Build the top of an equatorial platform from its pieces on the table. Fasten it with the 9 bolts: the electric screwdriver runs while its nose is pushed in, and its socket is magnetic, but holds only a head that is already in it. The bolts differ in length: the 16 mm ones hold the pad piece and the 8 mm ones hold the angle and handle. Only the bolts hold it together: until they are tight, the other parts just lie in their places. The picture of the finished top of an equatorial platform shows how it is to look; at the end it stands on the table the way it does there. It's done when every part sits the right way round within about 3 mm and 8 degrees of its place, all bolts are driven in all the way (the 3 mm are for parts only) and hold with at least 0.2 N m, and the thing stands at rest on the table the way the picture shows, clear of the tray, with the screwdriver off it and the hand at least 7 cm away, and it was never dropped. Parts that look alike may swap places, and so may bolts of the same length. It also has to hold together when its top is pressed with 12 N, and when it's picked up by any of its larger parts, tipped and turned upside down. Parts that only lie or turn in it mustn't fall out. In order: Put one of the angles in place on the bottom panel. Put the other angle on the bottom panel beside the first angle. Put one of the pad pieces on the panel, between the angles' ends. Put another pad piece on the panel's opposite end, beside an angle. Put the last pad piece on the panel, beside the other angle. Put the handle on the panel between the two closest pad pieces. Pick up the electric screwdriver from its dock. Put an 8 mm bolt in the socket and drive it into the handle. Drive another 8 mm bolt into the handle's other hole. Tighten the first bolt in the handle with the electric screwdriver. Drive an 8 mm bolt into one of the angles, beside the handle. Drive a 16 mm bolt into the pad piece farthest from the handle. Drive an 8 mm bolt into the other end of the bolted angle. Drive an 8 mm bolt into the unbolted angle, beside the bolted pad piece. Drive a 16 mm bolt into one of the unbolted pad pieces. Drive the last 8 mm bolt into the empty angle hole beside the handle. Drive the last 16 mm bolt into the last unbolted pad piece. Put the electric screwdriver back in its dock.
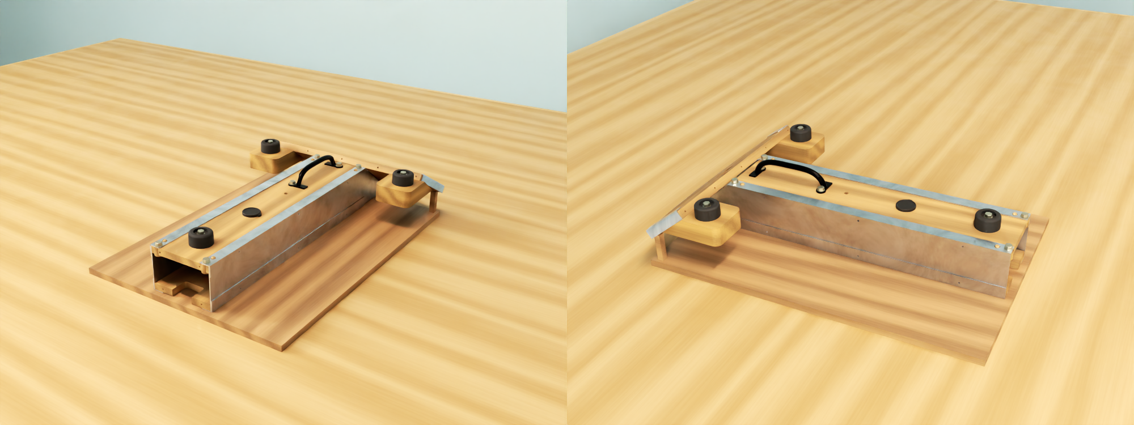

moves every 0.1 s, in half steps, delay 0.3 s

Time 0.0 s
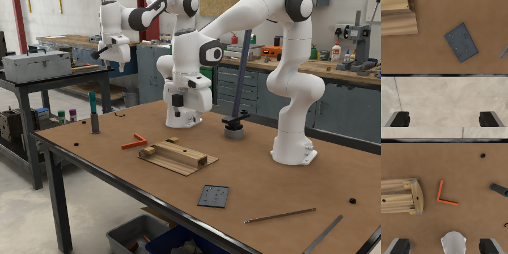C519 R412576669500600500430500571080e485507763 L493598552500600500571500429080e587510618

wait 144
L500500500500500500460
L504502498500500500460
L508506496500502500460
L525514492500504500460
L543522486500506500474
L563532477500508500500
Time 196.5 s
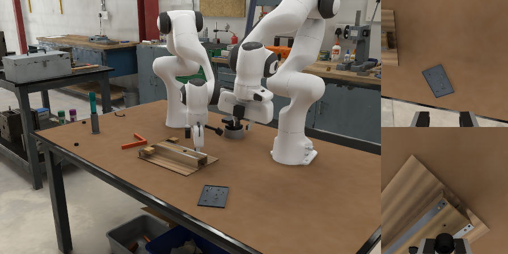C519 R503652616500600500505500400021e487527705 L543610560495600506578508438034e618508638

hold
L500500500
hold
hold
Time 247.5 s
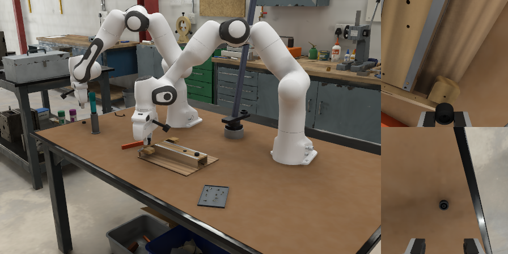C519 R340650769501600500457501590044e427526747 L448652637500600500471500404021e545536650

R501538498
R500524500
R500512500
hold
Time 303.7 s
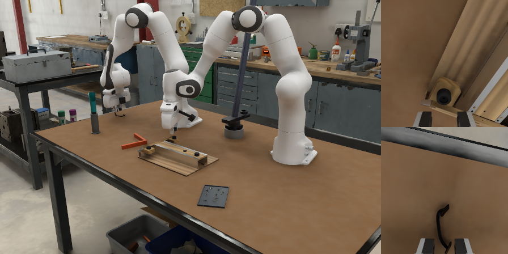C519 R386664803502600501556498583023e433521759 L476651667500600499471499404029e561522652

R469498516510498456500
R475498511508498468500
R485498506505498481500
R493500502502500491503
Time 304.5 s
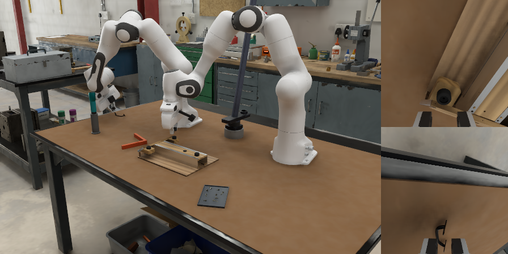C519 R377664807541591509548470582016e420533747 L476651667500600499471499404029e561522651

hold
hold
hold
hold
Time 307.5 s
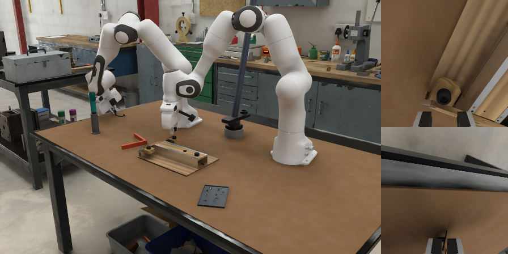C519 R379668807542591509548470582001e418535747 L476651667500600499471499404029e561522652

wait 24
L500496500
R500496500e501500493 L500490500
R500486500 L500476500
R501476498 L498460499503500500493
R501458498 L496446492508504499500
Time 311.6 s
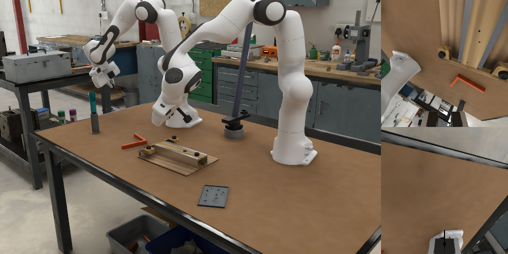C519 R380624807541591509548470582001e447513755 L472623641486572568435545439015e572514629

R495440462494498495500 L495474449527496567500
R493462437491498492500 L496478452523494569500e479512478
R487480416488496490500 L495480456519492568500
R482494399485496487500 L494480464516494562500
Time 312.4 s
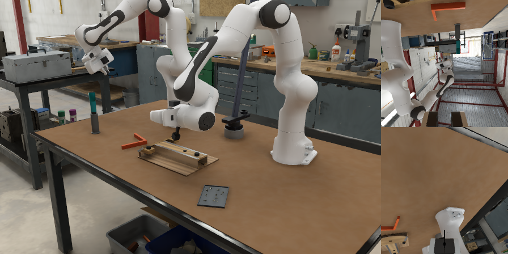C519 R376603787547588501544476586001e460509765 L470611622444508583417490445015e569516619

R504500392487496487500
R513500391492496485500
R517496395494496485500
R522496396496496486500
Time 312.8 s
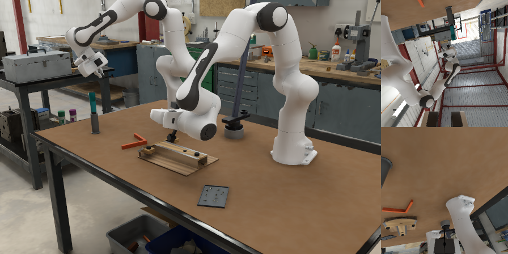C519 R374603764555583494539480590001e454510756 L469609619443495582420479443015e565519615

R525496398496496486500e495506465
R526498397494496485500
R525498398496496483500
R525498401497496485500 L500500500
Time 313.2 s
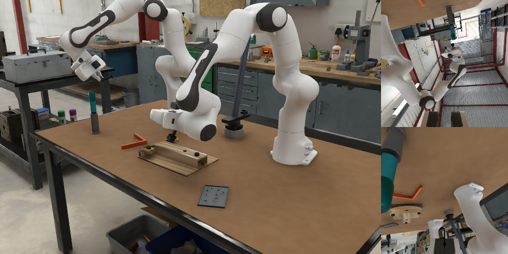C519 R379602739564576493533480592001e453511748 L469610619443495582420480443015e564519615

R525500398497496485500
R528500404497496485500
R534502406497496485500
R544500409498496483500
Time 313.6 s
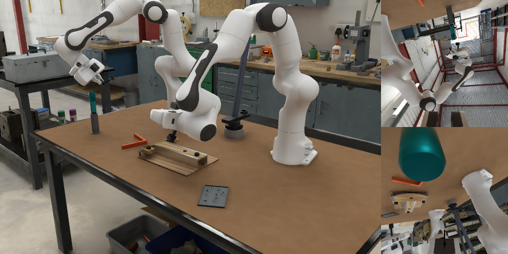C519 R384602721571570494529479593001e451513741 L469610619443495582420480443015e564519615

R555500415500494482500
R568500421503492481500
R574498426505492481500
R576496431507492480500
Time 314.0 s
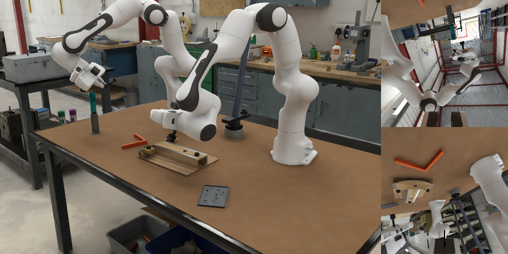C519 R394602699580559497522476595001e450516732 L469610619443495582420480443015e564519615

R574496429507492480500e513510466
R574498426505492481500
R574500426508492481500
R574500429509492479500
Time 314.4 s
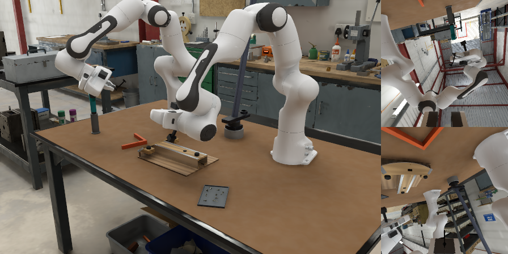C519 R408602685587549504513470594001e452517729 L469610619443495582420480443015e564519615

R577500429509490479500
R574498426512490479500
R574500424516488477500
R571500421519484477500
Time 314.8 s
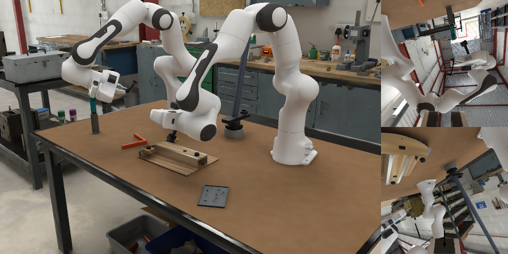C519 R424601670592536512502463593001e454520721 L469610619443495582420480443015e564519615

R566498420522482477500e501556430
R565498422522484477500
R564502423524484478500
R555510434521486481500
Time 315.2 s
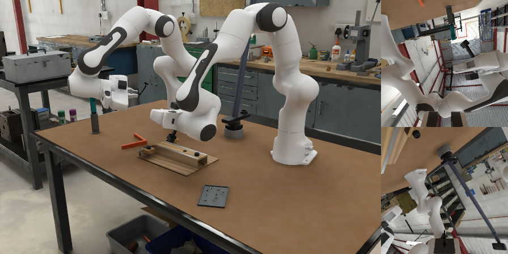C519 R441601651594517528483450585001e455530706 L469610619443495582420480443015e564519615

R543522448518488484500
R528534466512494489500
R514546483505498494500
R502552494
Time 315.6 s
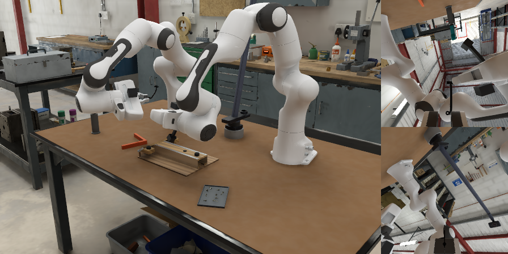C519 R453603638592500540467441574001e454543695 L469610619443495582420480443015e564519615

R498554499501502498500
R500546500
R500538500
R500524500
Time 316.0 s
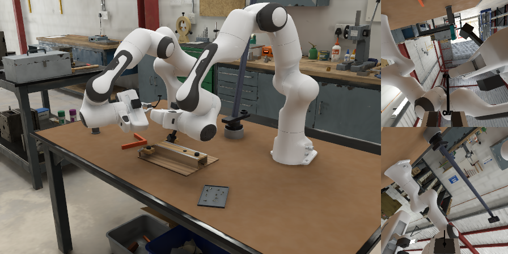C519 R455612635591496541465440572001e453549692 L469610619443495582420480443015e564519615

R500512500
hold
R500502500
hold
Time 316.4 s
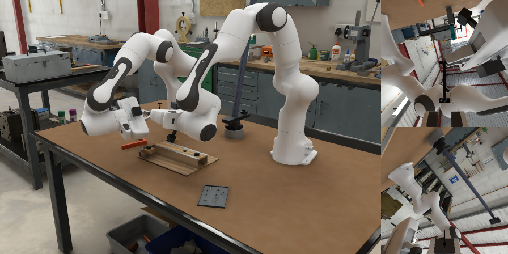C519 R455619635591495541465440572001e452554690 L469610619443495582420480443015e564519615

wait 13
L499500502
L495498509
L489498517500502497500
L480498530
L475500534
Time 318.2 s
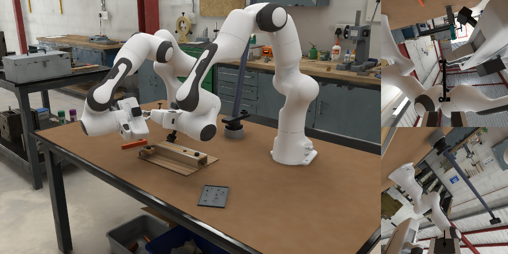C519 R455619635591496541465440572001e452554690 L469610619443495582420480443015e564519615

L478498533501502498500
L484498523
L492500516
L496500507
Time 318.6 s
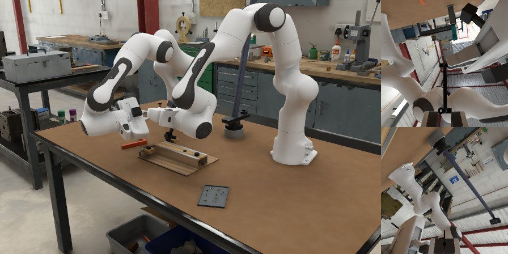C519 R455619635591496541465440572001e452554690 L466609624444496583419481444015e563520617

hold
hold
hold
hold
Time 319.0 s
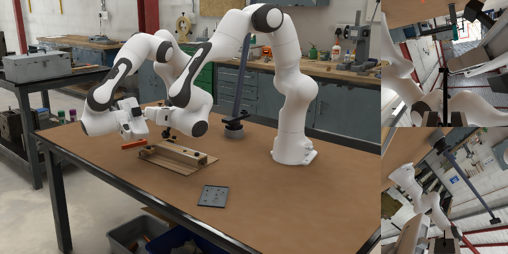C519 R455619635591496541465440572001e452554690 L463609628444496583419482444015e563520618

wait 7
L498502499
L497502500500500500495
hold
L500500500500500500495
L500500500500500500496
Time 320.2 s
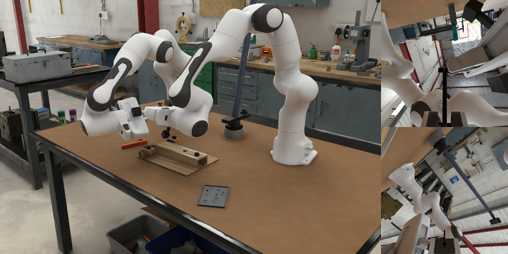C519 R455619635591496541465440572001e452554690 L463609628444496583419482444015e563520618

L500500500500500500497
hold
L500500500500500500497
hold
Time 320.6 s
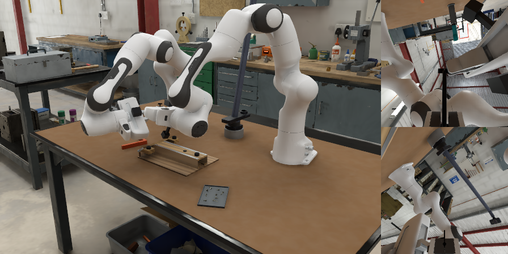C519 R455619635591496541465440572001e452554690 L463609628444496583419482444005e562520618

hold
L500500500500500500504
hold
hold
hold
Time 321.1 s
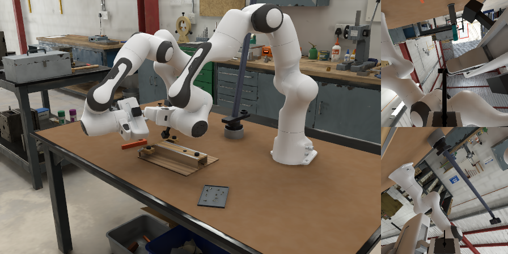C519 R455619635591496541465440572001e452554690 L463609628444496583419481444004e562520618

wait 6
R500500500500500500514
R500500500500500500512
hold
hold
R498500499
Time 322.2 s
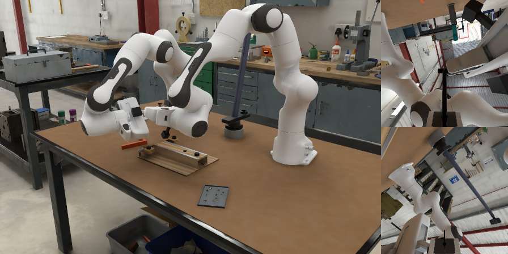C519 R455619635591496541465440572008e452554690 L463609628444496583419481444005e562520618

R491500495e499510494
R481500492
R464502483
R455502479
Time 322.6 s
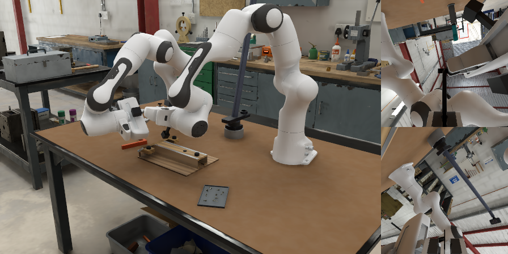C519 R454619635591496541465440572013e452555689 L463609628444496583419482444005e562520618

R464504483
R481502492
R493500496
hold
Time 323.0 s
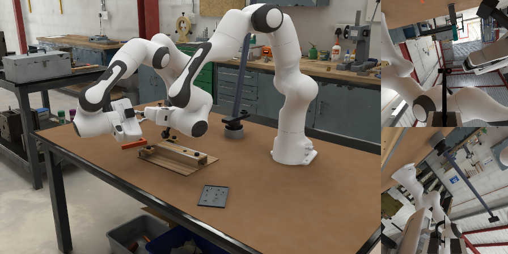C519 R447619631591496541465440572013e447562689 L463609628444496583419482444005e562520618

R500500500
hold
hold
hold
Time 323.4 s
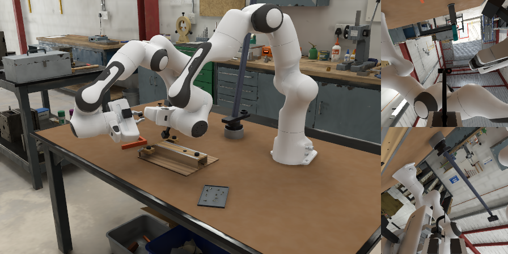C519 R446619631591496541465440572013e446563688 L463609628444496583419482444005e562520618

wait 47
R496500505 L502502501498500499500
R492498509 L500504503495502493500
R481496523 L499510510490506481500
R471494541 L500520516482510469500
R460488555 L499530523472514459500
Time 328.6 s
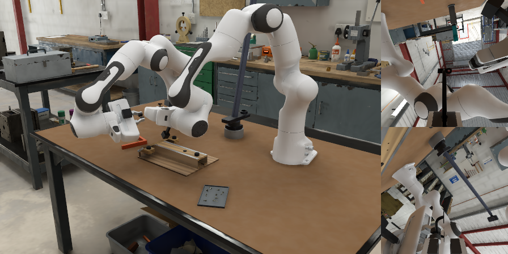C519 R445619632591495541465440572013e446562689 L463610628444498583418482445005e563520618

R454480561 L500536526464516449500
R460466555e497470516 L503540528456514443500
R470454543 L504540527452512442500
R481442529496498502500 L502540525451508443500
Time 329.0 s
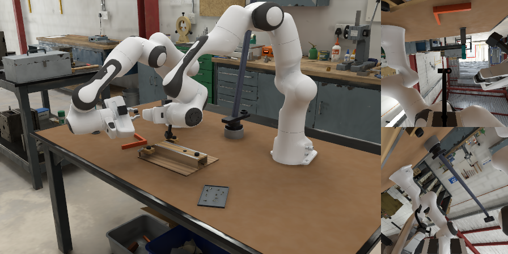C519 R438618640591495540465440572013e444559691 L463615631454522586412496454005e564518620

R485438521492500501535 L501540524448506447500
R484444523481502505500 L501540524446504450500e484508541
R475460534467504509500 L501540527443502450500
R463476545453508513500 L501540527440500453500
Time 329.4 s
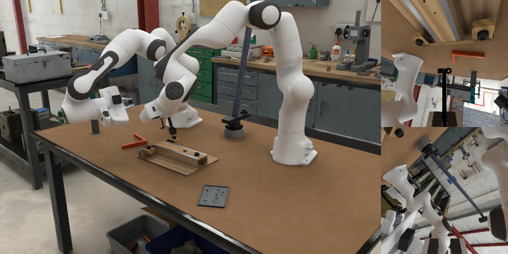C519 R433607649591497540466442573013e444551695 L464623637479563574412520458005e565517626

R454494555442510517500 L504540524439498457500
R448500563437508520500 L505540522438496462500
R445500566435506524500 L504538524434496463500
R442502569437502528500 L502538523433498468500e461546572
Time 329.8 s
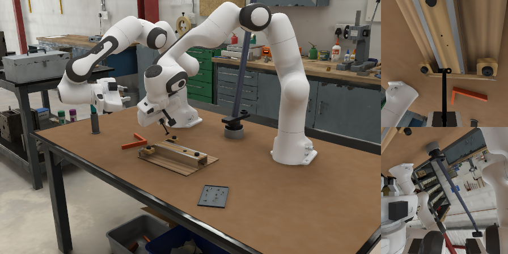C519 R426600657593513534473462588048e446539702 L464631642507590543421531447005e561520635

R441502571438496534500 L502536523431498471500
R442504569441490537500 L503538521434498476500
R437504570444488539500 L502540520440498481500
R437502573447484542500 L503542513455498486500
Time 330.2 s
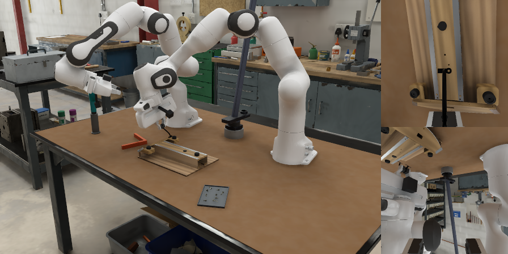C519 R413601673588545516478508597048e450521722 L464640647532594493431519430005e552530650

R437496575450478544500 L502540510471500489500
R436496577458472548500 L503532503485500493500
R433500577463470550500 L502524501494500498500
R430502577469466553500 L500512500
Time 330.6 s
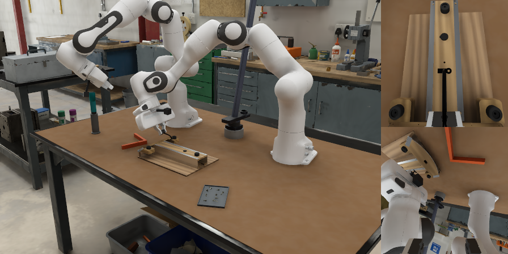C519 R401601686573568503464535586048e454514735 L464647650541584465433502426005e546539660

R429502582475464552500
R429504582485460550500
R431504583493458549500
R435508576497460547500e523500553
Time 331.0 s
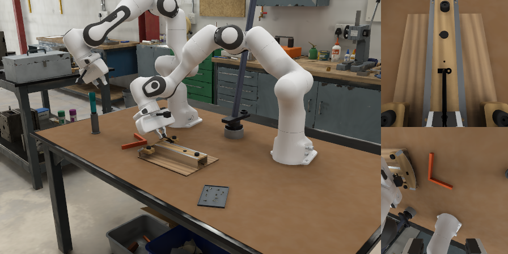C519 R385601705541591496428535560048e464508756 L465651650543582461433500426005e544544662

R439510567500464541500
R455520551500474531500
R472526534501484521500
R485526518500492513500
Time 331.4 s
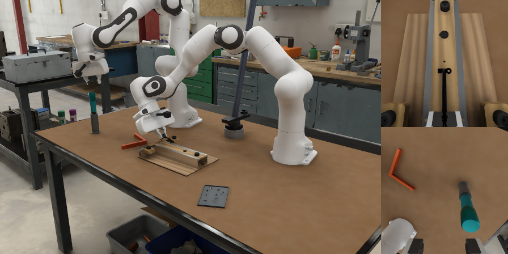C519 R372603721511599499407510534048e468507767 L465651650543582461433500426005e544544662

R492522509
R497516503
R499508502
hold
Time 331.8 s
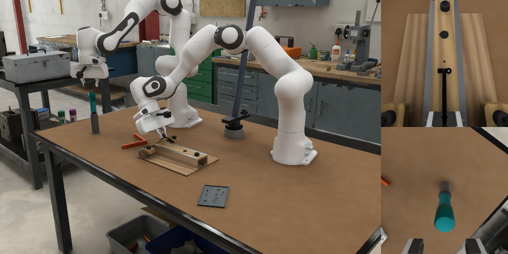C519 R368608726501600499403501526048e468508768 L465651650543582461433500426005e544544662

hold
hold
hold
hold
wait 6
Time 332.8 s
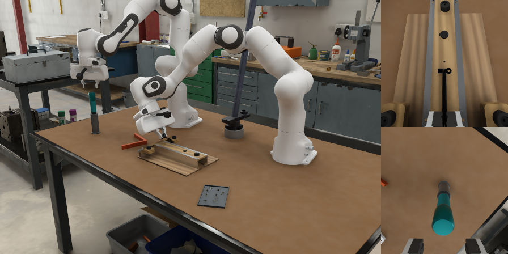C519 R367609726500600499404501527048e468508767 L465651650543582461433500426005e544544662

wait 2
L500502500
L500506500
L501512498
L501518498497500500500
L502522501
L502518501
L500510500
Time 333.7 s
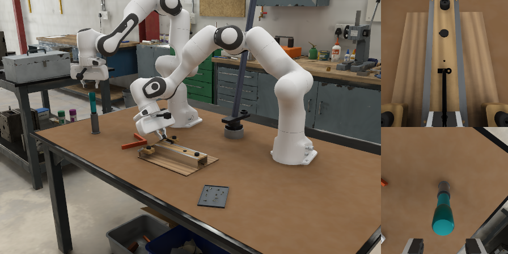C519 R367609727500600499404501527048e468508767 L465654650543581461433500426005e543545663

L500504500
hold
hold
hold
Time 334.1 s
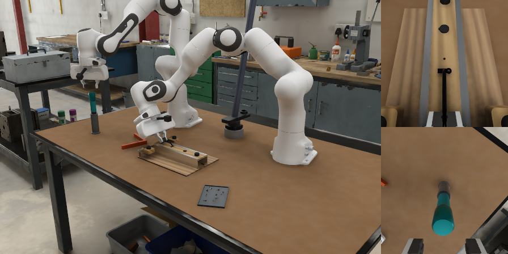C519 R367609726500600499404501527048e468508767 L465656650543581460433499426005e543547663

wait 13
L498502499
hold
hold
hold
hold
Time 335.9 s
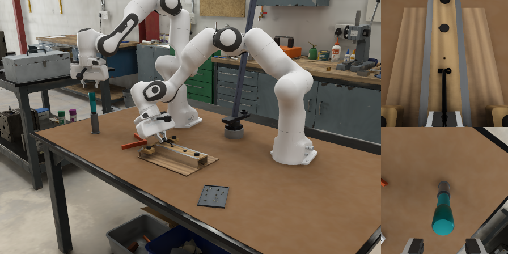C519 R367609726500600499404501527048e468508767 L465657650543581460433499426005e543547663

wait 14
L500502500
hold
hold
hold
L500502500500500500515
L500502500500500500509
hold
hold
hold
L499498502
